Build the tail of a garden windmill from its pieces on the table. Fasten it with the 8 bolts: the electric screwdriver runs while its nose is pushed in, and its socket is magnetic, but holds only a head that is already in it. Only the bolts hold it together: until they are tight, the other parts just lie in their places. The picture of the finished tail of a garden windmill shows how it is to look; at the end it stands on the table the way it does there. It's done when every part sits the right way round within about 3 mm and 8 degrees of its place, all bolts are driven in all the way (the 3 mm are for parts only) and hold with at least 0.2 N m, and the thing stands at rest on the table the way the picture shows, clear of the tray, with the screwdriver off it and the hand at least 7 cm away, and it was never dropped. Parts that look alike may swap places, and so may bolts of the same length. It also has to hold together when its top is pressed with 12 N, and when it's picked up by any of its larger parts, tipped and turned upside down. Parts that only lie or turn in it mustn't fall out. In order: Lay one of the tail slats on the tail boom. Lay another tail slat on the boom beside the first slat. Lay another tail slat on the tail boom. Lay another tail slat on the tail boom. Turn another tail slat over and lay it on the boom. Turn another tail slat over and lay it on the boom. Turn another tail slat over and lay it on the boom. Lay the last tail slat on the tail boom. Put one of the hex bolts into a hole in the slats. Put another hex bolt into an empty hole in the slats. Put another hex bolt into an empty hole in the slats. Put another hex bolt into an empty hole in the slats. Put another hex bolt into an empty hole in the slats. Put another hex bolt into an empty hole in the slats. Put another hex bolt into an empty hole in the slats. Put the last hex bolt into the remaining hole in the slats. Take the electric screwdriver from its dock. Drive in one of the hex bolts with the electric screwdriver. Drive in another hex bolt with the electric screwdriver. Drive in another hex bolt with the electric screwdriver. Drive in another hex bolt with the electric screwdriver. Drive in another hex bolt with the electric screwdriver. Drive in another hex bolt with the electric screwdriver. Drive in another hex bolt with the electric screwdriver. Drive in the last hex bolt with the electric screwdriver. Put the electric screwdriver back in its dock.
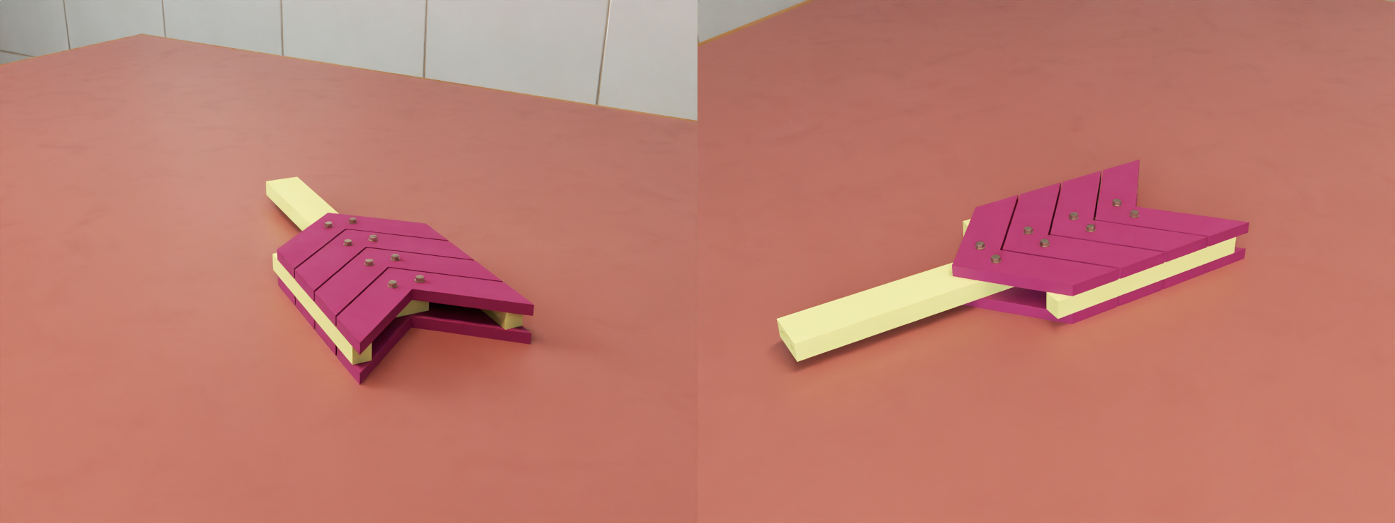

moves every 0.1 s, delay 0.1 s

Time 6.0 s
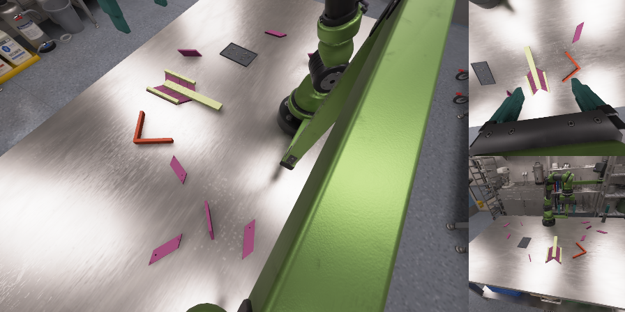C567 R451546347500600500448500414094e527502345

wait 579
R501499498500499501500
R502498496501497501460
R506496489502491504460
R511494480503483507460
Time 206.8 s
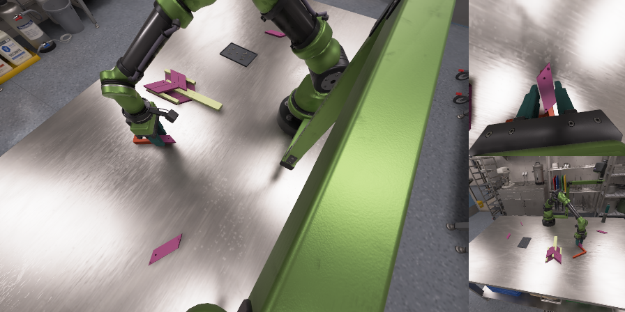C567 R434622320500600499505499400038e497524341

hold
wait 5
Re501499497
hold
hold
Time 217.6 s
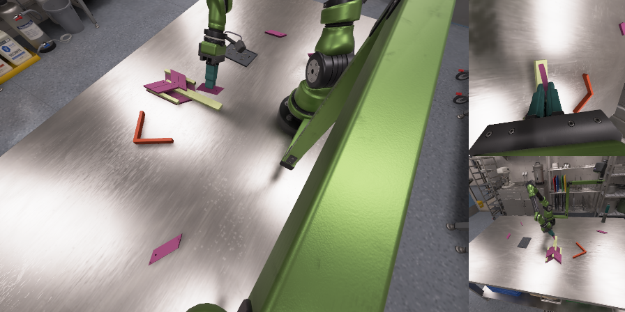C567 R475611366478583448472444422007e544509385

R517526512482504508500e514533539
R512525509488503505500e506528528
R507521506493502503500e499519517
R503515503
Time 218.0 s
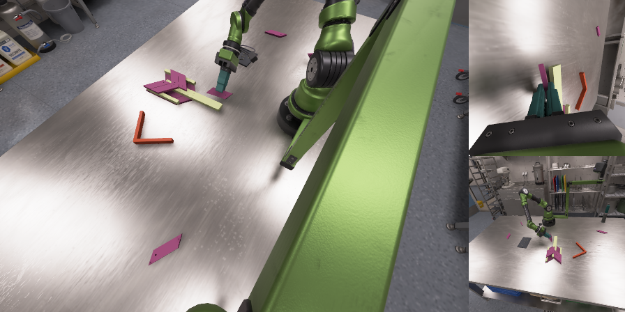C567 R482621371468565432475424439007e550523403

R501509501e494503502
R501504500500500500508
Re495497497
hold
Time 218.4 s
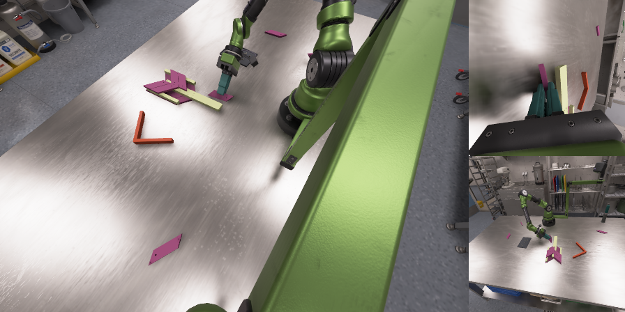C567 R482624371467564430476423441008e549526405

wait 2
R500501501
R501501502
R502501504e496497497
R503501507
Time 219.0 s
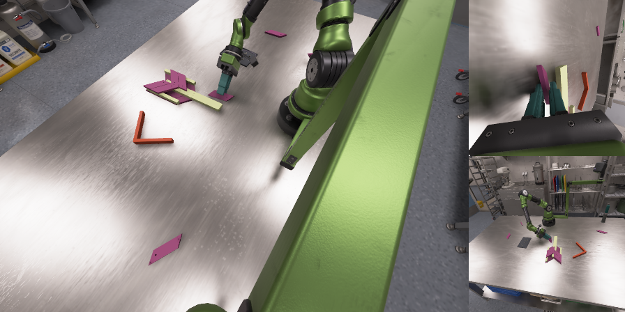C567 R482625371467564430476423441015e548525405

R503500508
R503501509
R503501507
R502500505
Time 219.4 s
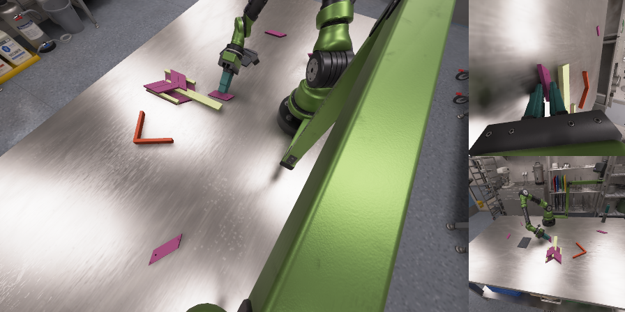C567 R484625374467564430475423441015e547525404

hold
hold
hold
hold
hold
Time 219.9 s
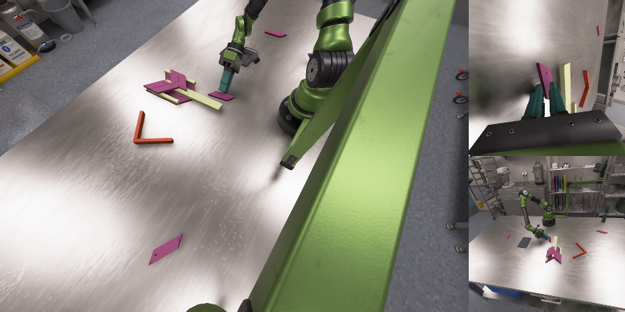C567 R484625375467564431475423441015e548525404

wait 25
R500499501
R500495501502500499527
R500488500506500497500
R500483498511499495500
R499481497520499490500
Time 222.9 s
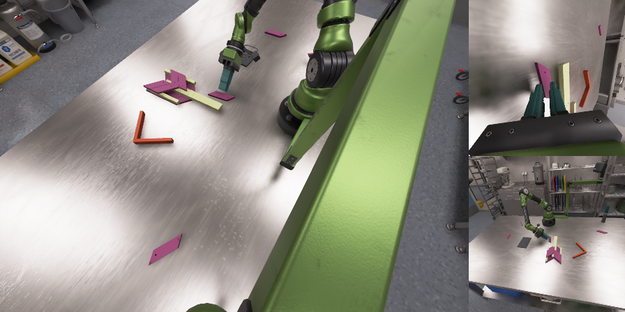C567 R484622375468567433474426438015e547521401

R499484495528499486500
R499494494531499485500
R498504494530499485500
R498511495528499487500
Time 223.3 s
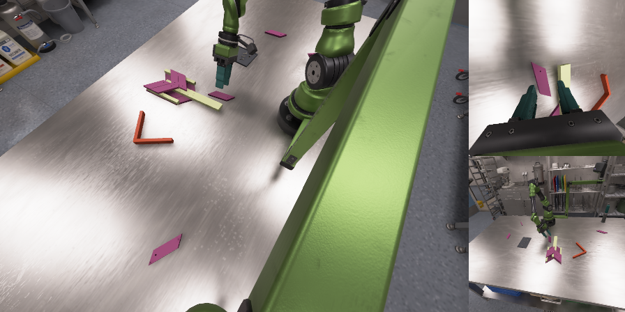C567 R484617373483591463465459416042e541505376

R499515495524500489500
R499514496517500493500
R499510498510500496500
R499505500
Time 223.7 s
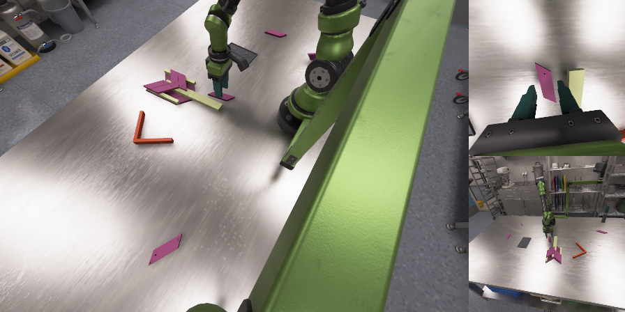C567 R483622372498600496462496408042e531503364

hold
R500500500500500500500
hold
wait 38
R500502500
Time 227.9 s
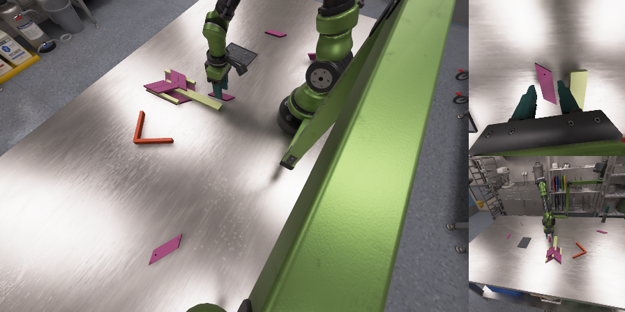C567 R483623372500600500462500407042e529503363

R500506499
R500508499
R501509500
R501507500500500500492
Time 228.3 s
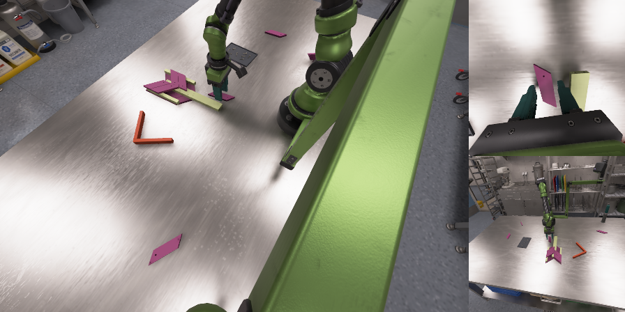C567 R483625371500600500462500407042e528504364

R500504500
hold
hold
R500499500500500500492
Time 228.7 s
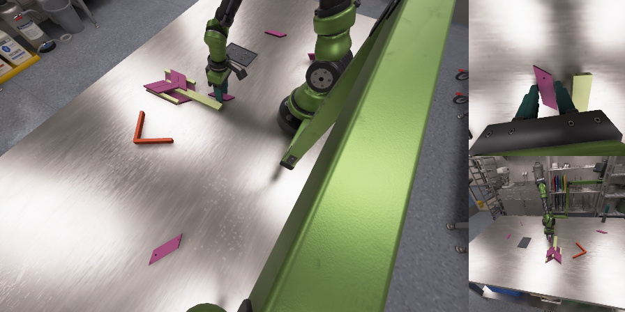C567 R483627371500600500462500407034e526505364

hold
R500500500500500500492
hold
R500500500500500500492
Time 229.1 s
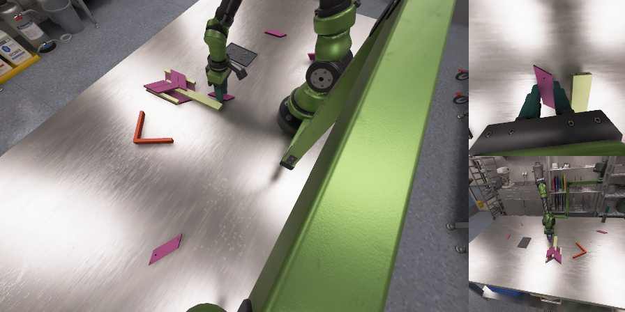C567 R483627371500600500462500407027e527505364

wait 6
Re497500494
hold
hold
hold
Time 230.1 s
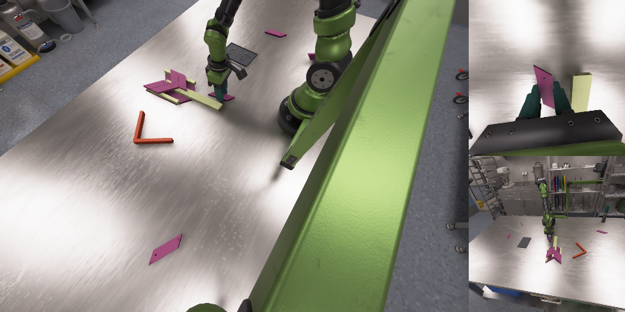C567 R483627371500600500462500407027e526505363

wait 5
R500499500
R500496500
R498490500500502500500
R495482501499505500500
R487477504498512501500
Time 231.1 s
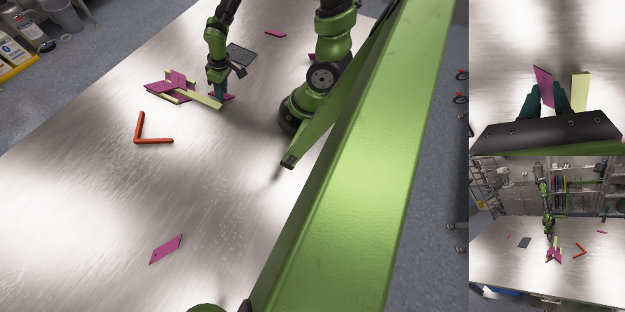C567 R483625371500600500461500408027e527504362

R478476507496520502500
R469479508495528503500
R461482510495535505500
R457489511495538506500
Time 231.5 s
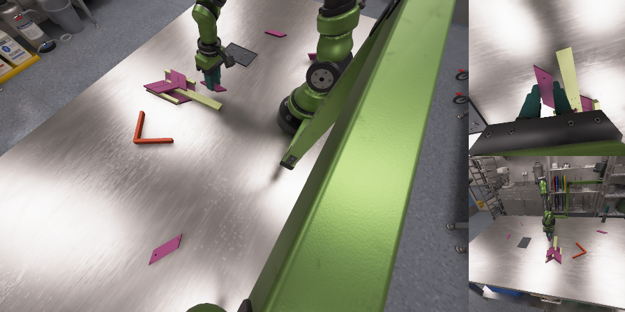C567 R474615374497600495437494422027e529503361

R457495512495538507500
R463502511497533507500
R473508508498525505500
R483512505499515503500
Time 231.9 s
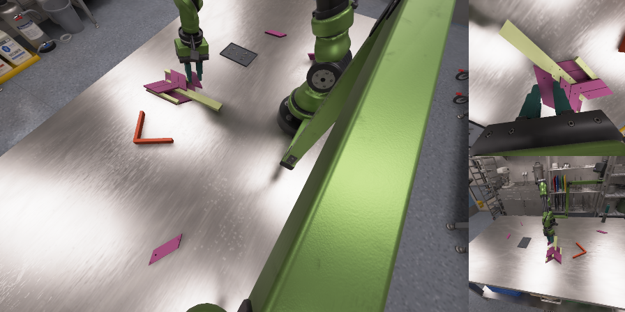C567 R457613378485599494407484466027e523506363

R492514503500507502500
R497511501
R500507500
R500503500
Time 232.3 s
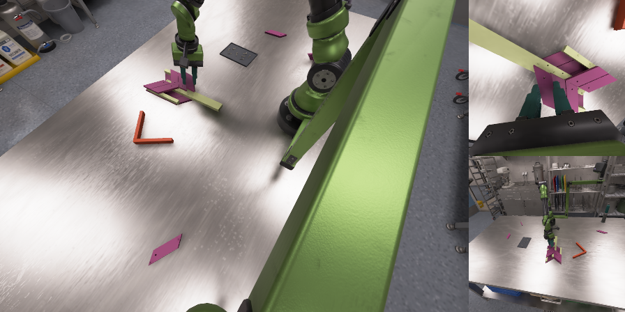C567 R452618380481598495404480480027e518509364

hold
hold
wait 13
R500501500
R500504501
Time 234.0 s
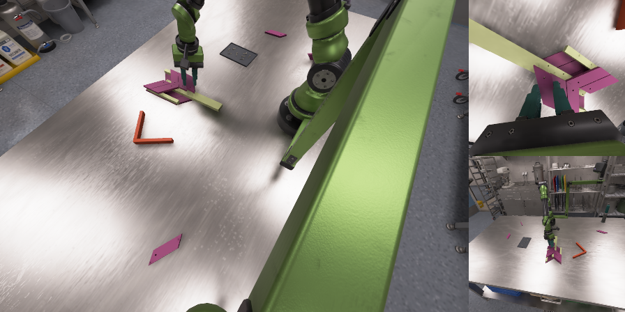C567 R452619380481598495404480479027e518509364

R500506501
R500506501500501500500
R500505500
hold
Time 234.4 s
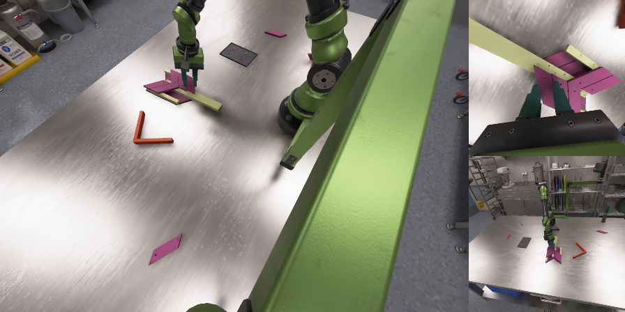C567 R452620380481598496404480480027e517510365

R500501500500500500514
R500501500500500501504
hold
R500500500500500500500
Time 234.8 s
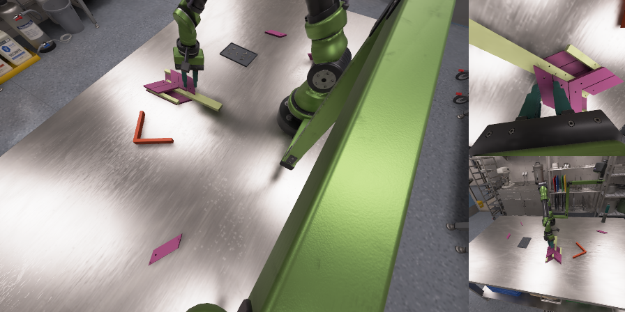C567 R452621380480598496404480480033e516510365

R500500500500500500492
R500500500500500500500
hold
hold
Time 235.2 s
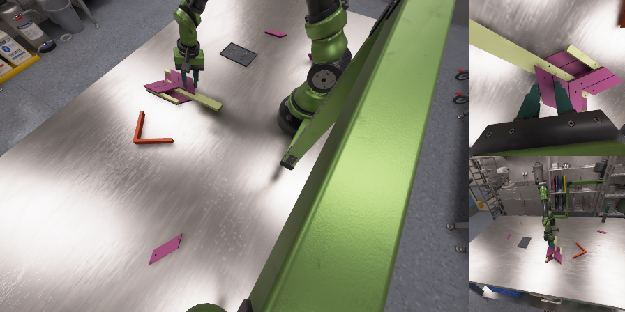C567 R452621380480598496404480480031e516510365

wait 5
R500500500500500500503
R500500500500500500503
R500500500500500500503
R500500500500500500503e498500496
R500500500500500500497
hold
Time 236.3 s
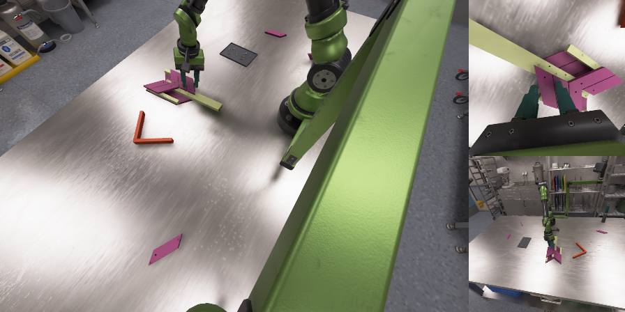C567 R452621380480598496404480480036e516510364

hold
hold
hold
hold
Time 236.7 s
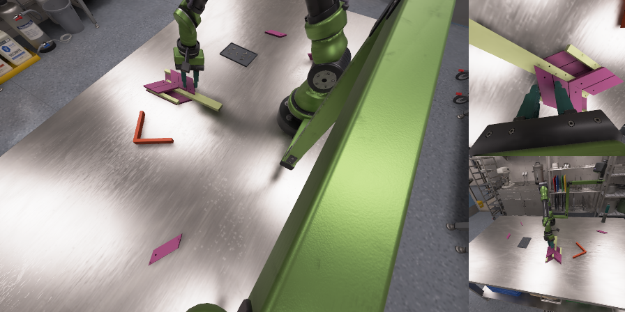C567 R452621380480598496404480480032e516510364

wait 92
R500498500
R500496500
R501490502
R502484504500499500511
R507480513500497499500
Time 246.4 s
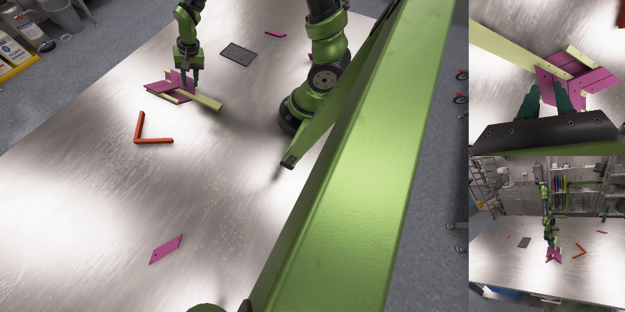C567 R452619380480598496404480480032e517510363

R513480522500494499500
R518483532501492498500
R522487538501491498500
R525490542501490498500
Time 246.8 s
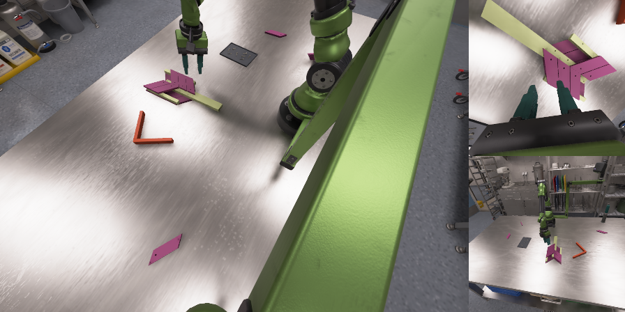C567 R457611389482598495406481473043e523507365

R527491544501489498500
R530493543501490497500
R531495543501490497500
R533498542501490498500
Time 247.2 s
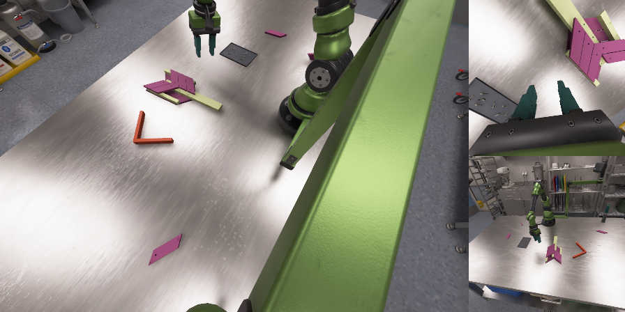C567 R469607407486599494410485459043e528507372

R534499541501489498500
R535500540502489498500
R537501539502490498500
R540501540502490498500
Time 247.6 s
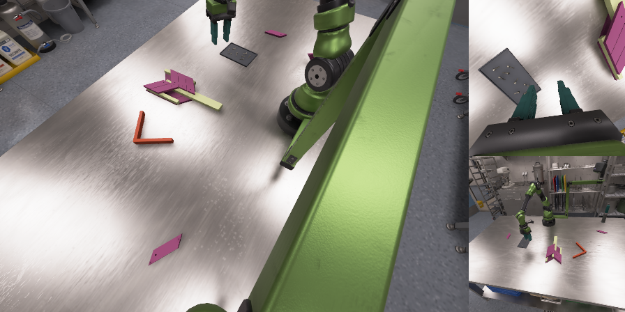C567 R483606425490599493417488445043e532508379

R542502540502489497500
R543503539502489497500
R543504536502489498500
R544505534502490499500
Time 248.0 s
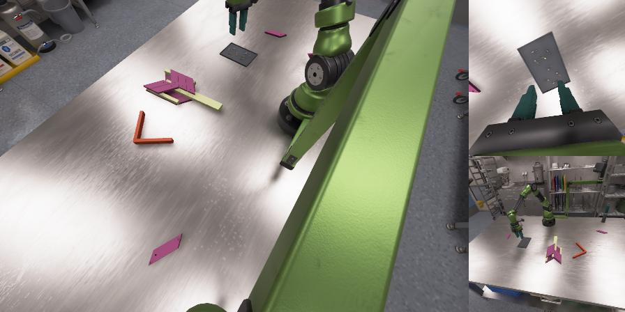C567 R501607442495600494427492432043e537511386

R544506533502490498500
R545508531502490498500
R546510530502489498500
R547512528502490498500
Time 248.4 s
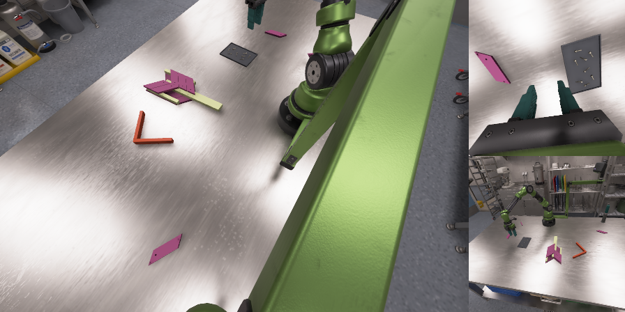C567 R520610456497600496438495422043e543515393

R546514526502490499500
R542516522502491499500
R536517519502492499500
R526518513502495499500e505511511
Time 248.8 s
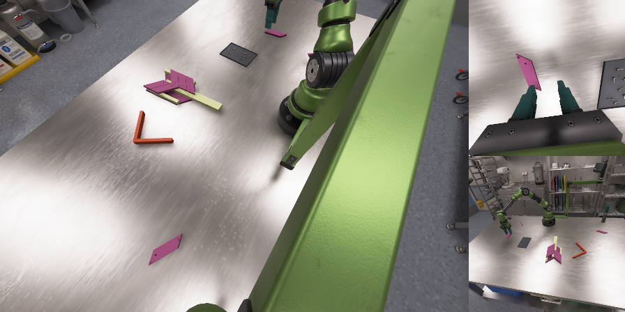C567 R539616467499600498450498413043e550521401

R516518507501497499500
R507513503e495506505
R502508502
R500504501501500500500
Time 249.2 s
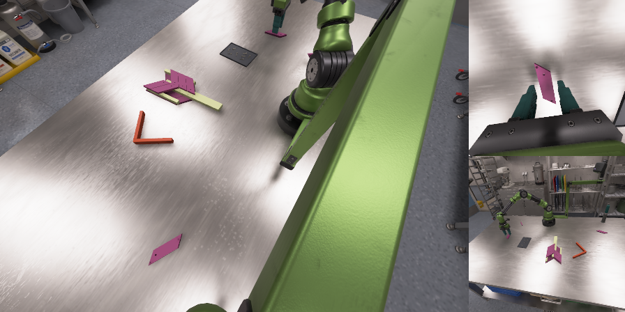C567 R547623471500600499455500411043e551525405

R500501500
hold
hold
hold
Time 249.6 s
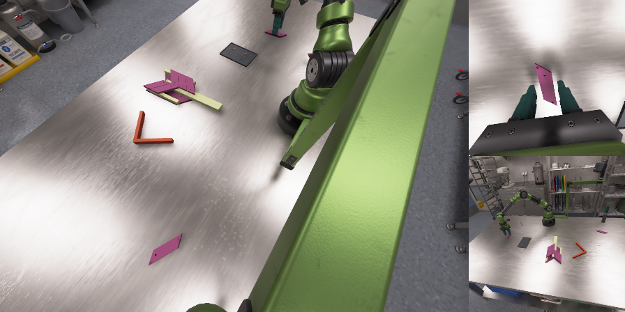C567 R547624471500600500455500411043e551525405

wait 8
R500502500
R500504500
R500506500
R500508500
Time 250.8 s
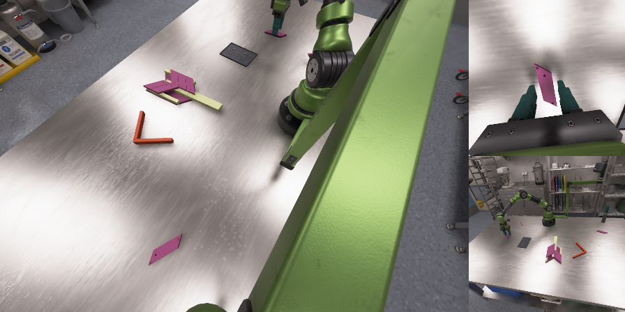C567 R547625471500600500455500411043e551526405

R500508500
R500506500500500500492
hold
hold
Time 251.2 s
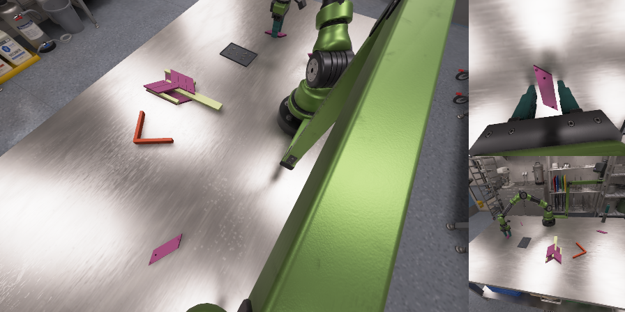C567 R547627471500600500455500411043e551527406

hold
R500500500500500500492
R500500500500500500492
R500500500500500500492
